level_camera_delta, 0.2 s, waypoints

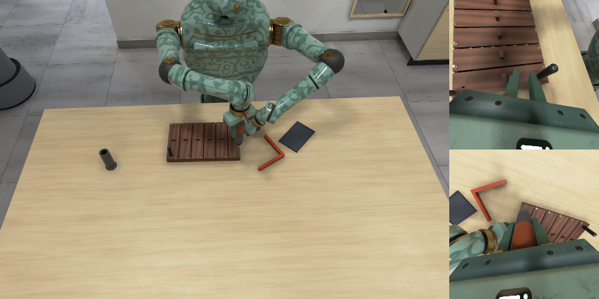R 41 998 782, 0 100 0, -85 0 -52, 34. L 32 1139 913, -65 73 21, 31 0 95, 20. Base. Camera 1190, -1 82 58, 100 1 0

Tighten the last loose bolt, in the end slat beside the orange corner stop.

R500504500500500500466 L500500500 B500500500
